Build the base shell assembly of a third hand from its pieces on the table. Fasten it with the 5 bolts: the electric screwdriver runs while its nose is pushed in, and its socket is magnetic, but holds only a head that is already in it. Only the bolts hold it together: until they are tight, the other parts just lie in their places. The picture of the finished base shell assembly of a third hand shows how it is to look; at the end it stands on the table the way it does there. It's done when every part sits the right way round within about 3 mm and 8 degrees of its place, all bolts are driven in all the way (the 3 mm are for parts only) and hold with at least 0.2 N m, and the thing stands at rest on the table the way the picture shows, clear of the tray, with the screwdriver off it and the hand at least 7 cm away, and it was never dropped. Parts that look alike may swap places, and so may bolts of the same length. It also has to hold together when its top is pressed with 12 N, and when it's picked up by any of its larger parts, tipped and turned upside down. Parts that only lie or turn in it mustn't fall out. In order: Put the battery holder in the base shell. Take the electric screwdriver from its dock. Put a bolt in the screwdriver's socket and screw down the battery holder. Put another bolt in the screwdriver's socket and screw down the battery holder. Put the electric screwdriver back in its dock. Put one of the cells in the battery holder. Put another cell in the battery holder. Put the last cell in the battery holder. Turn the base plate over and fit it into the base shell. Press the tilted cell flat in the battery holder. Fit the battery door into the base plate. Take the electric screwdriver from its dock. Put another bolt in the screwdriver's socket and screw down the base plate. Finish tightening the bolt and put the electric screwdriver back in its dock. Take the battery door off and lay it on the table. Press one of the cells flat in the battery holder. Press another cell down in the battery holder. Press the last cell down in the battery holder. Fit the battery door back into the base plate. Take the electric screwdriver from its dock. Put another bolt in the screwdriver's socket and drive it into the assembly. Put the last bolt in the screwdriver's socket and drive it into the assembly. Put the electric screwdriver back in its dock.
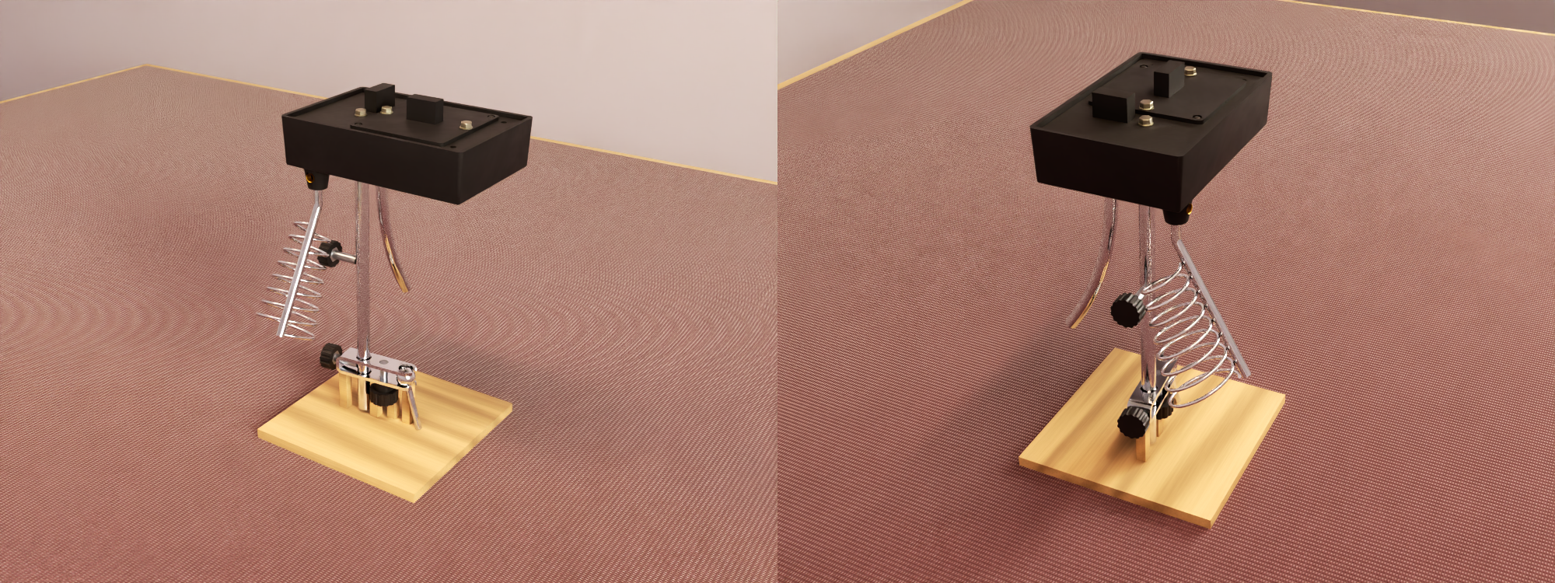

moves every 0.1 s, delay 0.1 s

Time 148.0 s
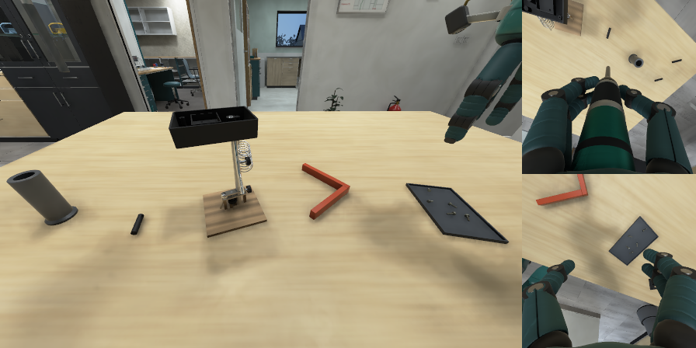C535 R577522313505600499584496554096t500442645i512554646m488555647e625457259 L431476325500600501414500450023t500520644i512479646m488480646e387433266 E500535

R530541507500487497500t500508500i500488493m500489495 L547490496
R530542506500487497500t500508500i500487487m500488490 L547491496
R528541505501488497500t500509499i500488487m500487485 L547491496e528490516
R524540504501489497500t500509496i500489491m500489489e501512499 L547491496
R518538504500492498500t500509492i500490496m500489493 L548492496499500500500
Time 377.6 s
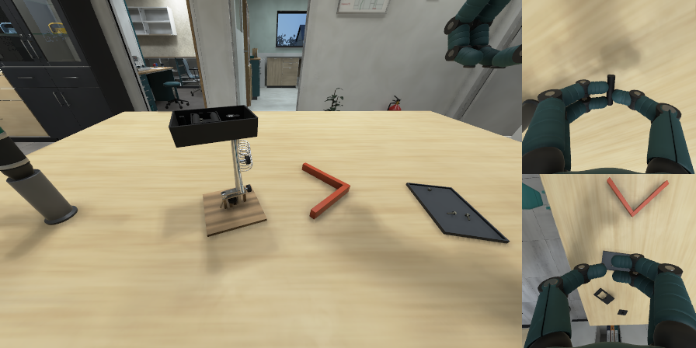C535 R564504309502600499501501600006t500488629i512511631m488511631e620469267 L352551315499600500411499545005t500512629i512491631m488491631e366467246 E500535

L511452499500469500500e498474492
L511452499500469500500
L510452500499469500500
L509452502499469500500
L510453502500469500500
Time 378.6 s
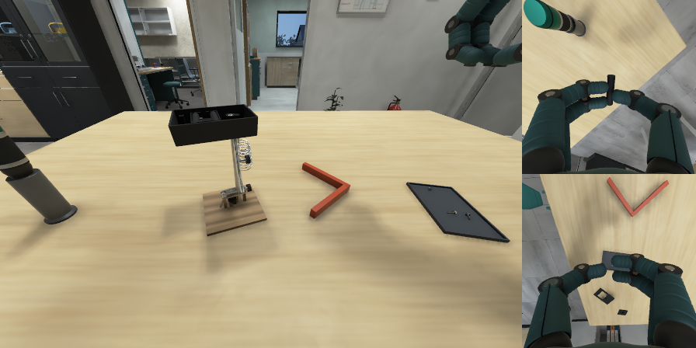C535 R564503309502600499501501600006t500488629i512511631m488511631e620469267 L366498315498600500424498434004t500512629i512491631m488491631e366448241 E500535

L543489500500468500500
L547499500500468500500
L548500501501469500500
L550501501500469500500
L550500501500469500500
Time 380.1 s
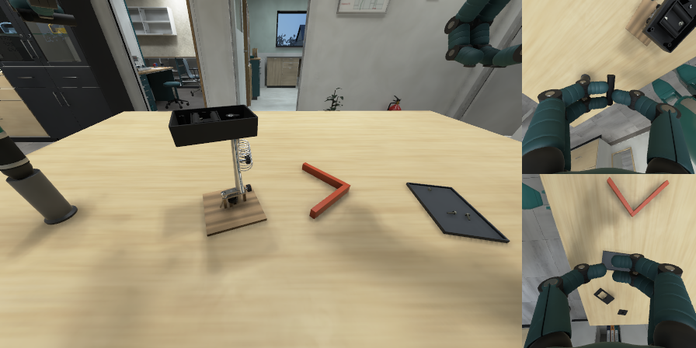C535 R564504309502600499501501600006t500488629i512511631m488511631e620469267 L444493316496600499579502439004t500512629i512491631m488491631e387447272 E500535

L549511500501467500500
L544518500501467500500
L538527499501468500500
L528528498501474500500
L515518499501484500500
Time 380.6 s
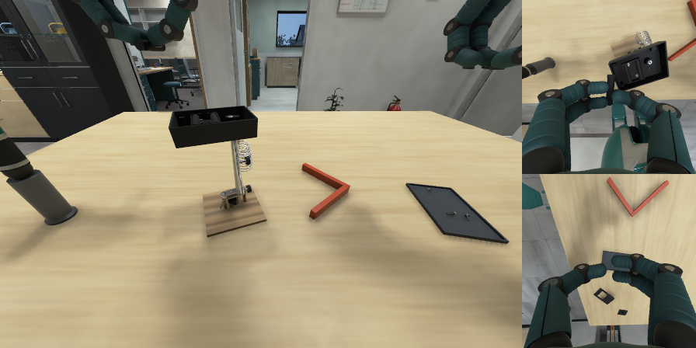C535 R564504309502600499501501600006t500488629i512511631m488511631e620469267 L469500315496600498600504495004t500512629i512491630m488491631e404450285 E500535

L507509500501492500500e505500502
L506507500500495499500e504490500
L507507499500495499500e506481499
L508508498500495500500e510472498
L511509496499496500500e519455496
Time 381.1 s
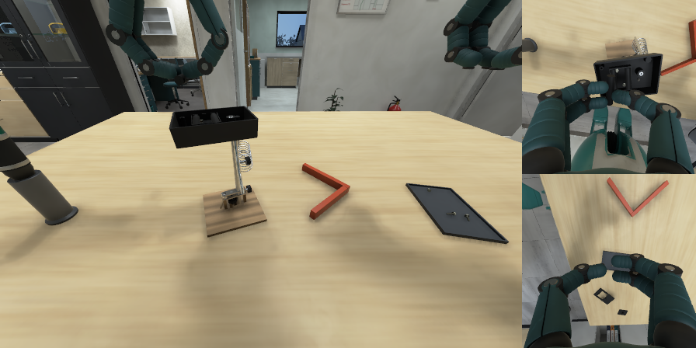C535 R564504309502600499501501600006t500488629i512511631m488511631e620470267 L475508315497600498599503515004t500512629i512491630m488491631e408448286 E500535

L507508499500495500500e525442490
L501505503501493500500e524451488
L501504503501493500500e520468491
L503509501500494500500e519482497
L505516500500494500500e522486499
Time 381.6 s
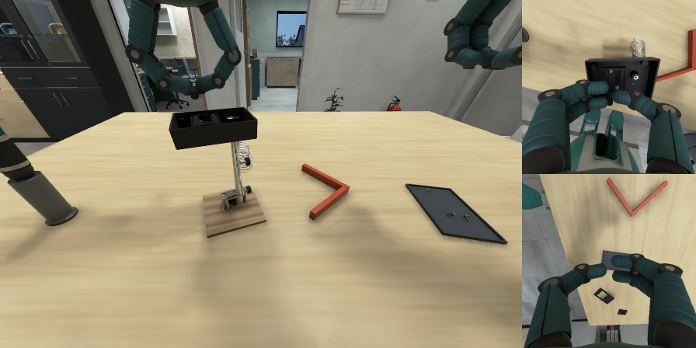C535 R564504309502600500501500600006t500488629i512511631m488511631e620470267 L478512315497600499597504525004t500512629i512491630m488491631e420424282 E500535

L505517500501495500500e525486498
L503510500501497500500
L501504500
hold
hold
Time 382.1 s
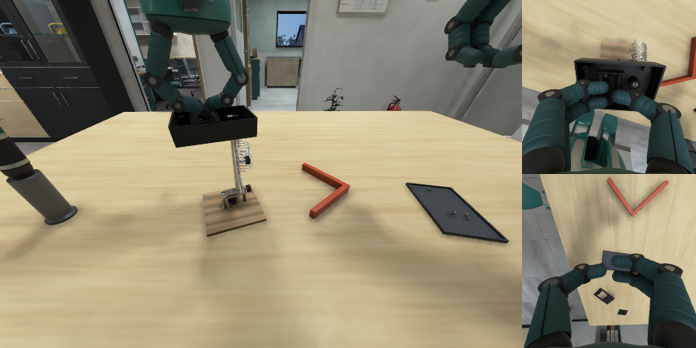C535 R564504309502600499501501600006t500488629i512511631m488511631e620469267 L480517315497600499595504532004t500512629i512491630m488491631e429419282 E500535

hold
hold
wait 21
L499501499
L499502498e502497498
L499502499
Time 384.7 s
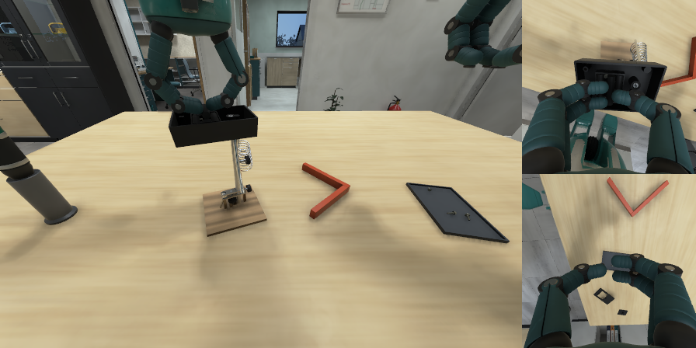C535 R564504309502600499501501600006t500488629i512511631m488511631e620469267 L480517315497600499595504532004t500512629i512491630m488491631e428419282 E500535

L500501500
L499504499
L499502500
hold
hold
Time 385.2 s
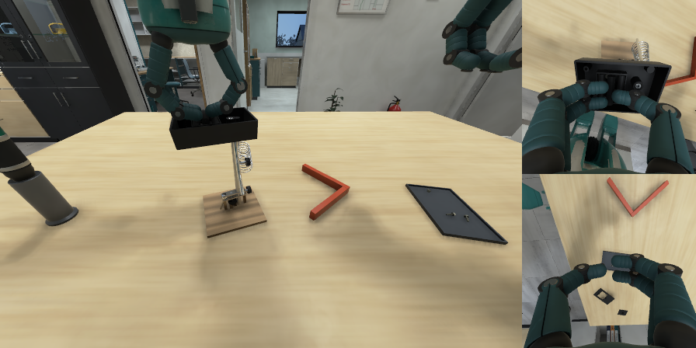C535 R564505309502600499501501600006t500488629i512511631m488511631e620470266 L480519314497600499595503532004t500512629i512491630m488491631e429420282 E500535

hold
hold
hold
hold
hold
hold
hold
hold
hold
hold
hold
hold
hold
hold
hold
hold
hold
hold
hold
hold
hold
hold
hold
hold
L501500500
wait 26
L501500501t500497498i500503499m500503499
Lt500499500i500501500m500501500
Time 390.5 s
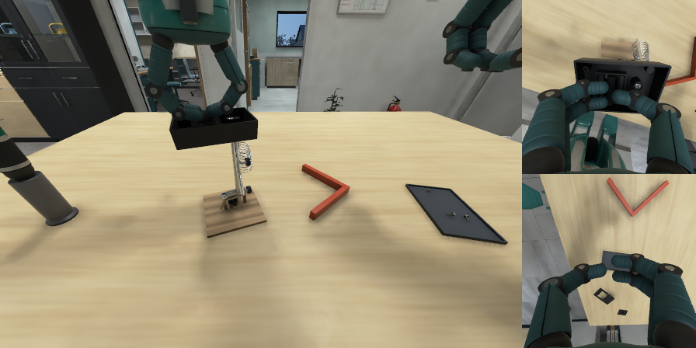C535 R564505309502600499501501600006t500488629i512511631m488511631e620470266 L480520314497600499595503532004t500512629i512491630m488491631e429420282 E500535

Lt500501500i500499500m500499500
hold
hold
Lt500501500i500497500m500497500
Li500497500m500497500
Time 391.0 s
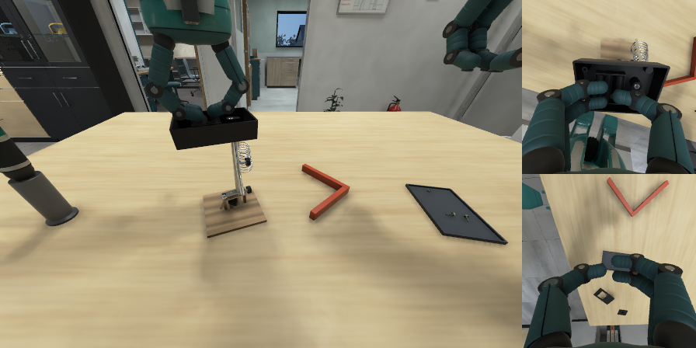C535 R564505309502600499501501600006t500488629i512511631m488511631e620470266 L480520314497600499595503532006t500513630i512490631m488490631e430420282 E500535

hold
Lt500502500i500497500m500497500
hold
Li500498500m500498500
hold
L500499500
L499495500
L500490499
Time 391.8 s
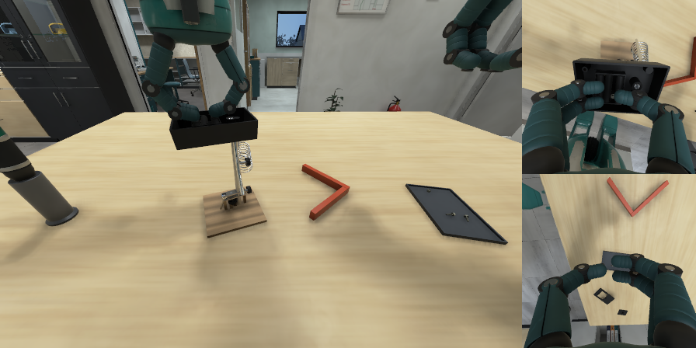C535 R564505309502600499501501600006t500488629i512511631m488511631e620470266 L480520314497600499595503532013t500515629i512486631m488486631e429420282 E500535

L507487499
L515486498500500499500e510492497
L524489497
L529492496501500498500e524492498
L527493497e523490495
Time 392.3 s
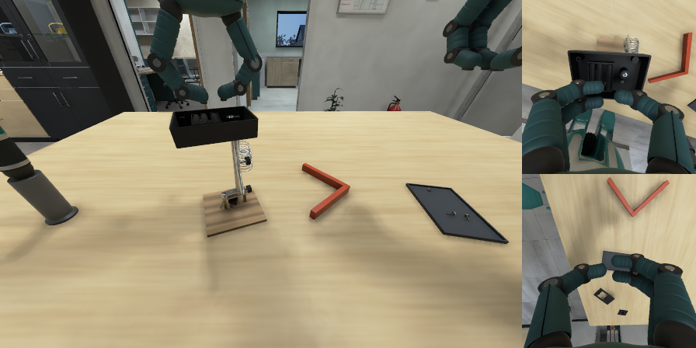C535 R564504309502600499501501600006t500488629i512511631m488511631e620470267 L486513313497600499595503532013t500515629i512486631m488486631e433416281 E500535

L521495496
L512496498500500499500
L503503499e503500500
hold
hold
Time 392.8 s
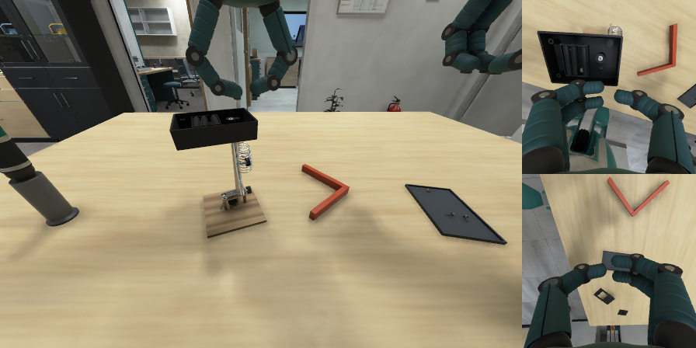C535 R564505309502600499501501600006t500488629i512511631m488511631e620470266 L495512312500600500595501532013t500515629i512486631m488486631e441414279 E500535

hold
hold
hold
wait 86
B500498500
B499495500
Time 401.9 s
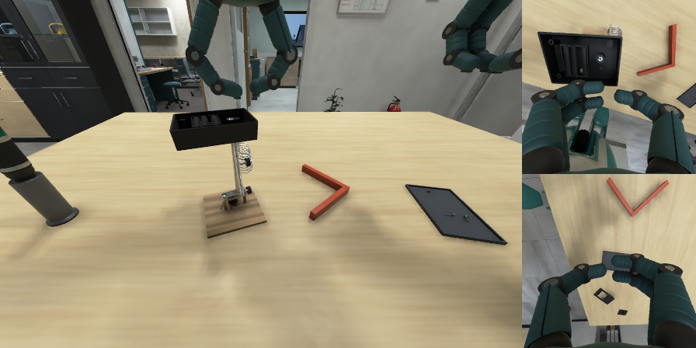C535 R564505309502600499501501600006t500488629i512511631m488511631e620470266 L495511312500600500595500532013t500515629i512486631m488486631e441414279 E500535

B499492500
B499489500
B498486500
B498483500
B498480500
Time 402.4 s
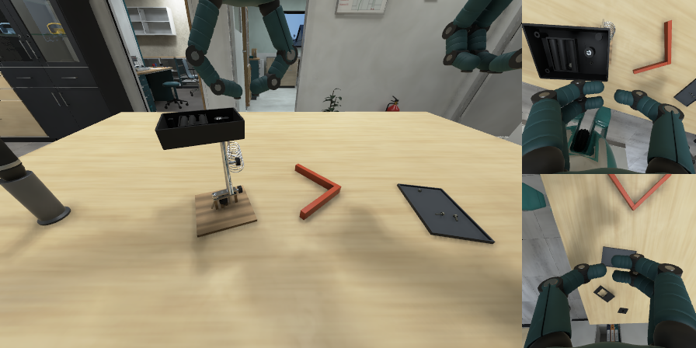C535 R564505309502600499501501600006t500488629i512511631m488511631e620470266 L495512312500600500595500532013t500515629i512486631m488486631e441414279 E500535

B497477500
B497474500
B497472501
B497471501
B496469500
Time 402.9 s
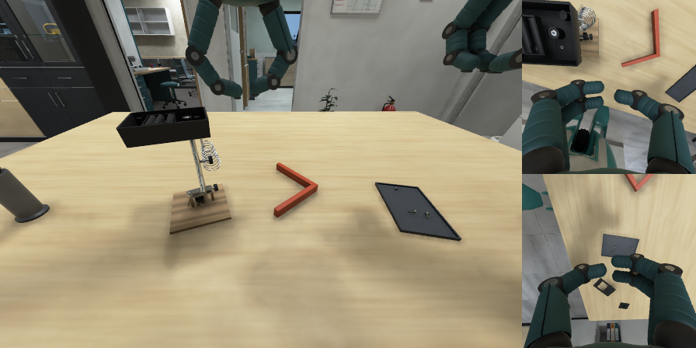C535 R564505309502600499501501600006t500488629i512511631m488511631e618470266 L495511312500600500595500532013t500515629i512486631m488486631e439414279 E500535

B496466500
B496465500
B496464500
B495463500
B495462501
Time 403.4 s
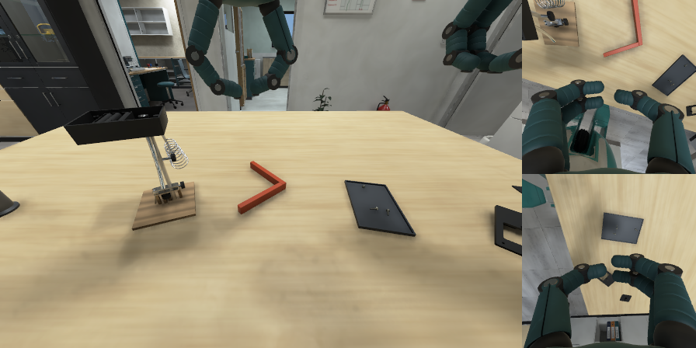C535 R564505309502600499501501600006t500488629i512511631m488511631e618470267 L495511312500600500595500532013t500515629i512486631m488486631e439414279 E500535

B496461501
B496461500
B495461500
B495461500
B496462500
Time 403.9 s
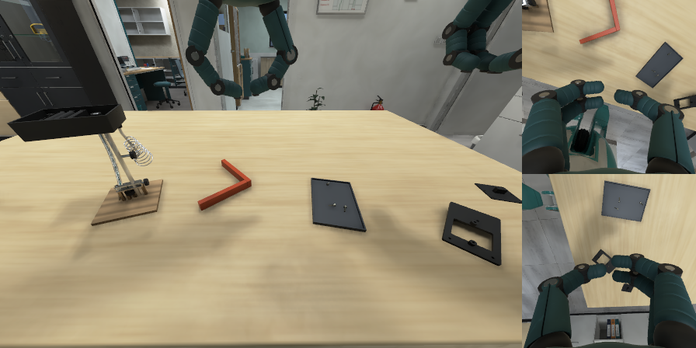C535 R564505309502600499501501600006t500488629i512511631m488511631e618470266 L495512312500600500595500532013t500515629i512486631m488486631e439414279 E500535

B496463500
B496464501
B496465501
B496467500
B496468500
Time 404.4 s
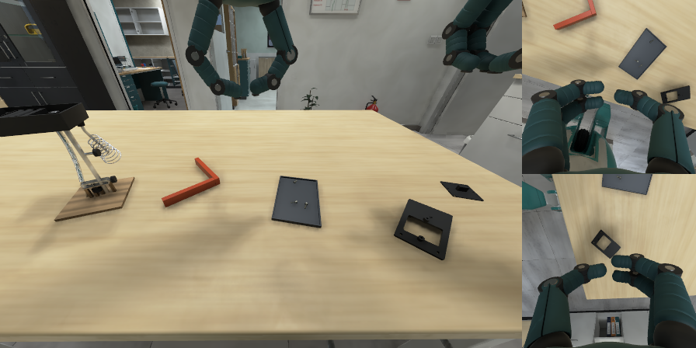C535 R564505309502600499501501600006t500488629i512511631m488511631e618470267 L495511312500600500595500532013t500515629i512486631m488486631e439414279 E500535

B496470500
B497473500
B497475500
B497477500
B498480500
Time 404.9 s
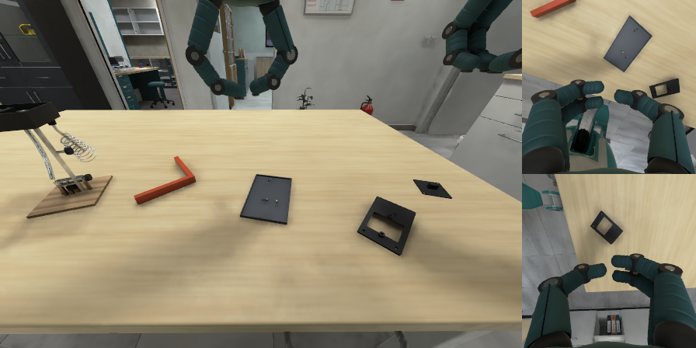C535 R564505309502600499501501600006t500488629i512511631m488511631e619470266 L495511312500600500595500532013t500515629i512486631m488486631e440414279 E500535

B498483500
B498486500
B499489500
B499492500
B499495500
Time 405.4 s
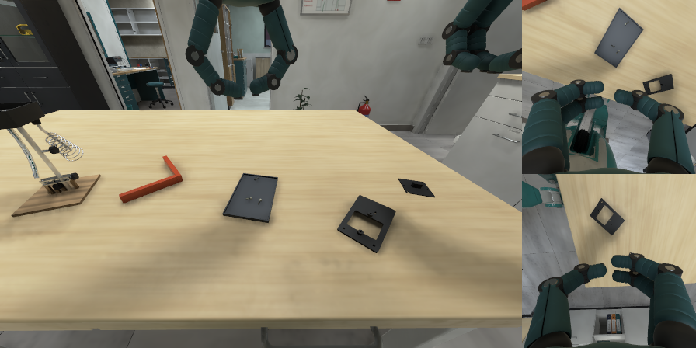C535 R564505309502600499501501600006t500488629i512511631m488511631e619470266 L495511312500600500595500532013t500515629i512486631m488486631e440414279 E500535

hold
hold
hold
hold
hold
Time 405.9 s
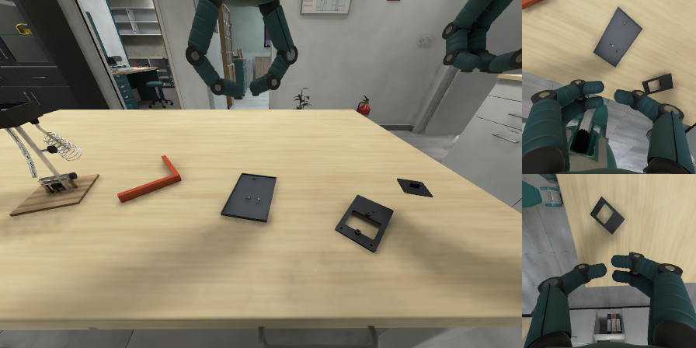C535 R564505309502600499501501600006t500488629i512511631m488511631e620470266 L495511312500600500595500532013t500515629i512486631m488486631e441414279 E500535

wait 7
Rt500497503i500503503m500503503
Rt500482513i500517512m500517512
Rt500462518i500541518m500540518
Rt500447514i500555513m500554513
Rt500454504i500543505
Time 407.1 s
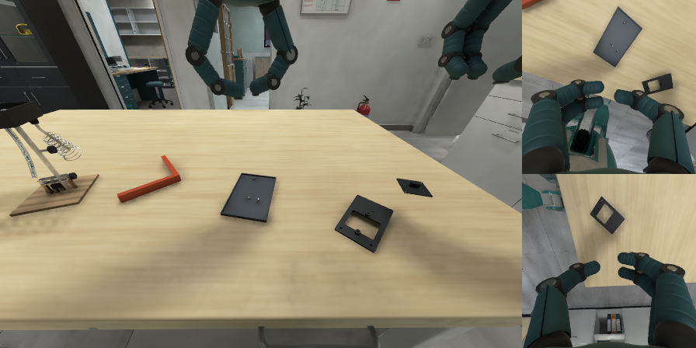C535 R564505309502600499501501600038t500472642i512527643m488527643e620470266 L495511312500600500595500532013t500515629i512486631m488486631e441414279 E500535

Rm500523498
Rt500487497i500512497m500512497
hold
hold
hold
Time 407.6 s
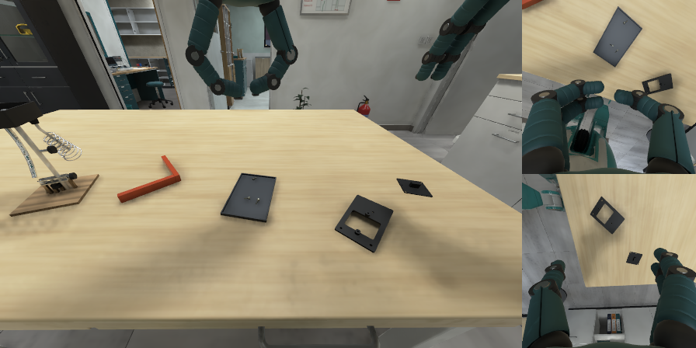C535 R564505309502600499501501600126t500426646i512571648m488571647e620470266 L495511312500600500595500532013t500515629i512486631m488486631e441414279 E500535

Lt500501501i500499501m500499501
Lt500511510i500489509m500489509
Lt500530517i500468517m500468517
Lt500547516i500450515m500450515
Lt500546507i500452507m500452507
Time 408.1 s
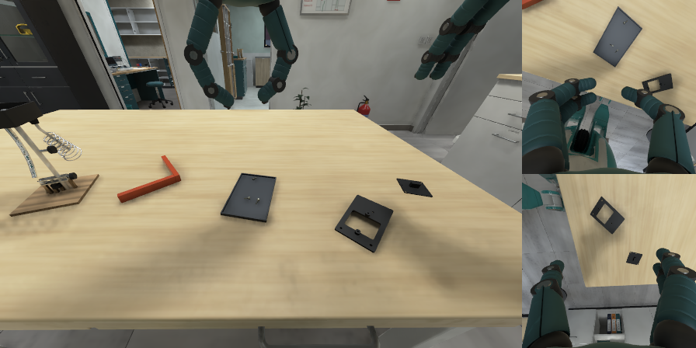C535 R564505309502600499501501600126t500425646i512574647m488574647e620470266 L495511312500600500595500532049t500533643i512467644m488467644e441414279 E500535

Lt500532500
Lt500517497i500486498m500486498
hold
Lm500498499
hold
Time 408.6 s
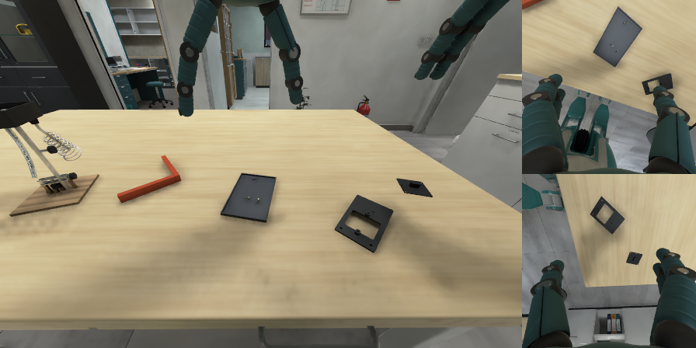C535 R564505309502600499501501600126t500425646i512574647m488574647e620470266 L495511312500600500595500532126t500575646i512426647m488426647e441414279 E500535

hold
hold
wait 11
R499501501500502500500t500508500i500492500m500493500 L500499500500504500500
R498503503500506500500t500512500i500488500m500488500e500493500 L500496500500512500500
R497513506500511500500i500488500m500489500e501489499 L500493500500520500500
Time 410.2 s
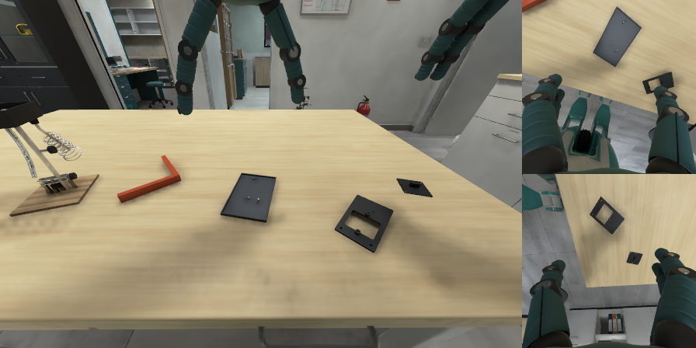C535 R564505309502600499502501600126t500426646i512572647m488572647e620470266 L495511312500600500595500530126t500575645i512426647m488426646e441414279 E500535

R496529510501517500500t500509499i500489499m500490499e501496500 L500491500500526500500
R496542512500521501500t500507500i500489500m500489500 L500492500500530500500
R495546513500523501500t500506500i500489500m500489500 L500492501500532500500
R494545513501523500500t500506500i500488500m500488500 L501492501501532500500t500492500i500507500m500508500
R493546512501523500500t500507500i500488500m500489500 L503498498501532499500t500488500i500512500m500512500e496504502
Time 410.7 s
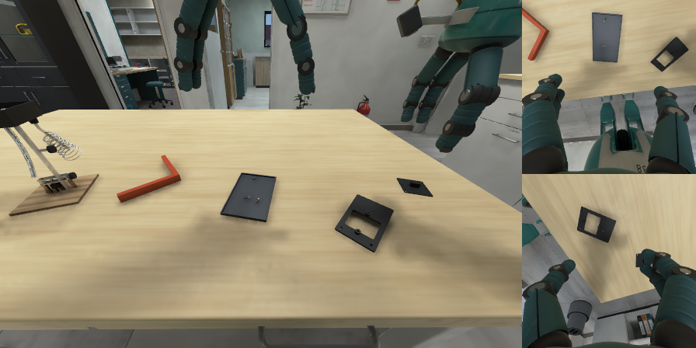C535 R562524315501600499539501592093t500442646i512552647m488552647e619472268 L495506312500600500597501475126t500575645i512426647m488426646e436416280 E500535

R493544512501522500500t500507500i500488500m500488500 L505503496503532499500t500488500m500512500
R494542512501520500500t500508500i500488500m500488500 L508506496504533499500t500491500i500510499m500511500
R495539509501515501500t500509500i500488500m500488500 L508508496504533499500t500493500i500510500m500512500
R498530505501507501500t500509500i500488500m500488500 L508507497504534499500t500494500i500511500m500512500
R500520501501502500500t500509500i500488500m500488500 L508507497505534499500t500494500i500511500m500511500e497506503
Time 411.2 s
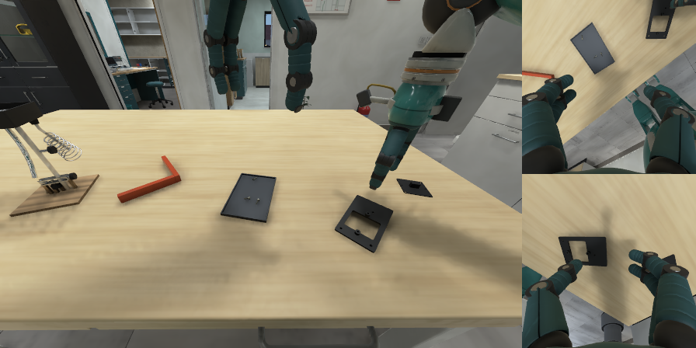C535 R558547321500600499568500574064t500454646i512534647m488535647e613485270 L499509310503600506563503423097t500559646i512444647m488445647e434420282 E500535

R500509499t500509500i500488500m500488500 L508508496505533499500t500494500i500511500m500512500
Rt500511500i500488500m500487500 L509509495505533499500t500493500i500511500m500512500
Rt500512500i500488500m500488500 L508509495505533500500t500492500i500511500m500512500
Rt500513500i500494500m500494500 L508509496506534501500t500491500i500512500m500512500e501505503
Rt500513500i500495500m500495500 L509509496507534501500t500491500i500512500m500512500
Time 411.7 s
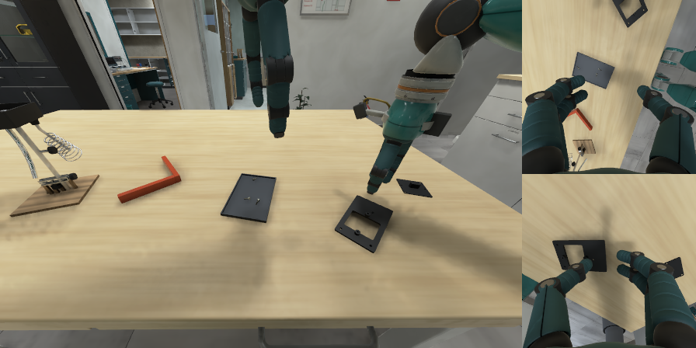C535 R559551321500600500568500573032t500469646i512517647m488518647e612488269 L504513308509599512505511401071t500549646i512460647m488462647e432424284 E500535

Rt500514500 L509509496507533502500t500491500i500512500m500512500
Rt500506498i500494498m500493498 L509508495508533502500t500491500i500512500m500505500
Rt500514494i500488495m500488495 L509509496508533502500t500489500i500506500m500505500e503504503
Rt500503500i500501500m500500499 L509509496508533503500t500488500i500505500m500504500
Ri500504501m500504501 L509509496508532503500t500487500
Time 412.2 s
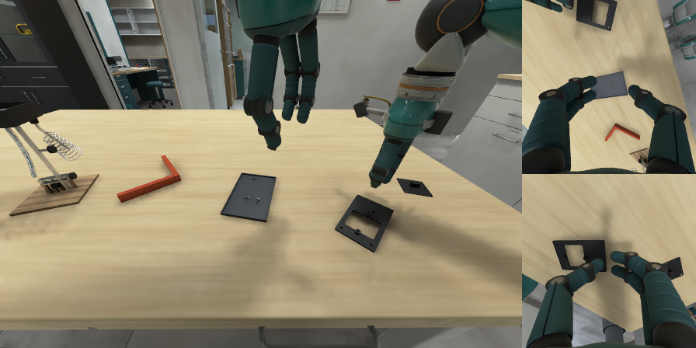C535 R559550321500600500568500573005t500486643i512508644m488508644e613488269 L509518306515597518444523420043t500535646i512475647m488474647e434426286 E500535

L509507496509532503500t500494498i500507498m500506498
Ri500503501 L508508496509532504500t500487495i500512496m500512496e507502501
Rm500501501 L509508496510532505500t500498500i500499500m500499500
L509507496510532505500i500496501
L508508495510532505500m500494502
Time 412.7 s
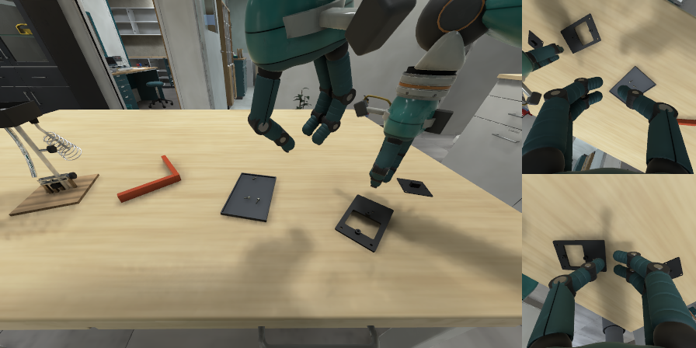C535 R559550321500600500568500573012t500485646i512514646m488514646e613488269 L514522304520595524410527466021t500521643i512484645m488483644e437429287 E500535

L508508496511532506500m500497501e509500500
L508509496511532506500
L509508496511531506500
L509510495512531507500e513499500
L509508496513531508500
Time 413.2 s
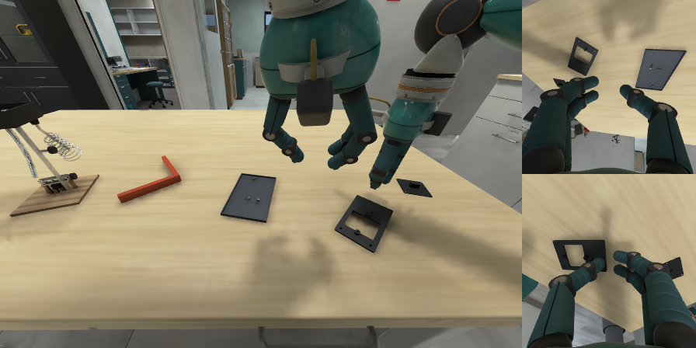C535 R559551321500600500568500573012t500485646i512514646m488514647e613488269 L519527302526592530408515535030t500524646i512478646m488477647e442430288 E500535

L508508495513530508500
L508508496513530508500
L508508496513530508500
L508508496513530508500e518497496
L508508495514529509500
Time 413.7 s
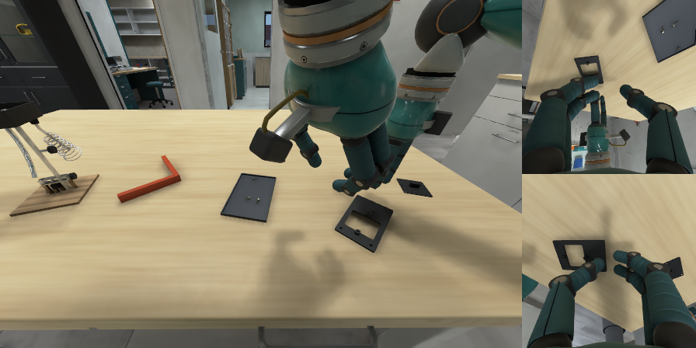C535 R559550321500600500568500573012t500485646i512514646m488514647e613488269 L524532300531588535442488581030t500524646i512478646m488477647e450430287 E500535

L508508495514529510500
L507510496514529510500
L508509497515528510500
L508508496516528511500
L508508496516528511500
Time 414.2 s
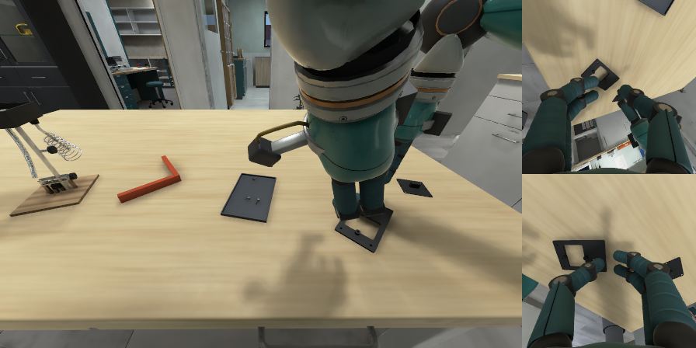C535 R559551321500600500568500573012t500485646i512514646m488514647e613488269 L528536297536584541497457590030t500524646i512477646m488477647e461429285 E500535

L509508496516528511500
L509510497516527511500
L510512499515526510500
L511515502512520508500
L511518507506511504500
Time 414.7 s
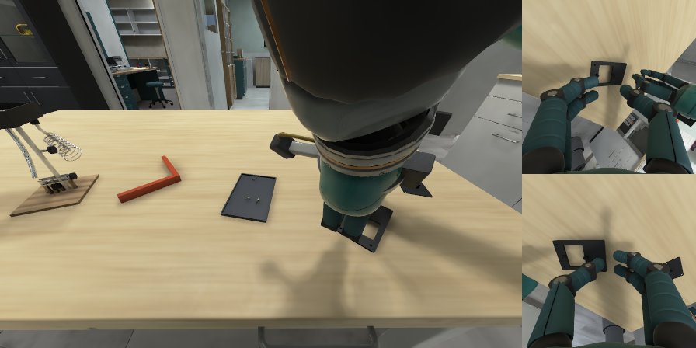C535 R559551321500600500568500573012t500485646i512514646m488514647e613488269 L533542296542579545548439562030t500524646i512477646m488477647e473430281 E500535

L509517508502504502500
hold
L501502500
hold
L500500500
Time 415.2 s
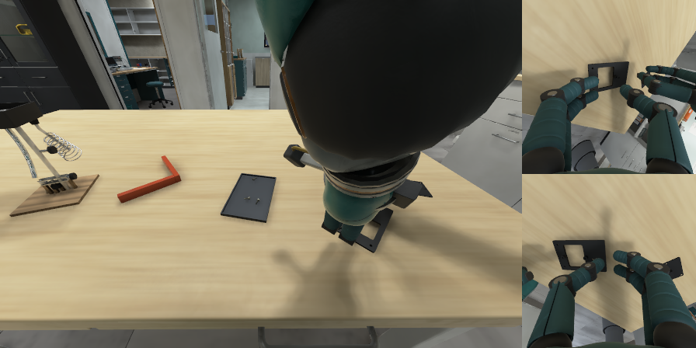C535 R559550321500600500568500573012t500485646i512514646m488514647e613488269 L536547298542579545554438557030t500524646i512477646m488477647e478435280 E500535

hold
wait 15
R500507500
R501517499
R502522498
R502521498
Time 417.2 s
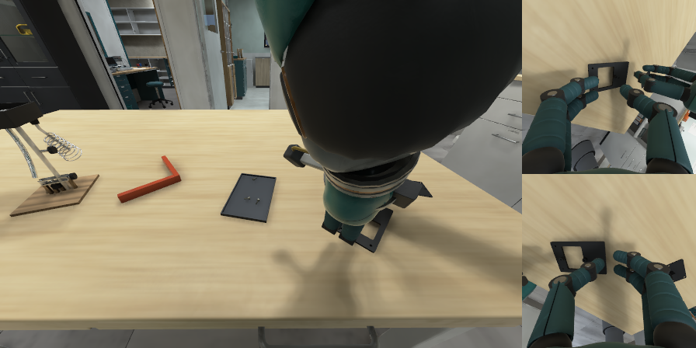C535 R559554321500600500568500573012t500485646i512514646m488514647e612490269 L536547298542578545554438557030t500524646i512477646m488477647e478435280 E500535

R501516499500499500500
R501511500
R502508502
R503508502t500499500
R503507503
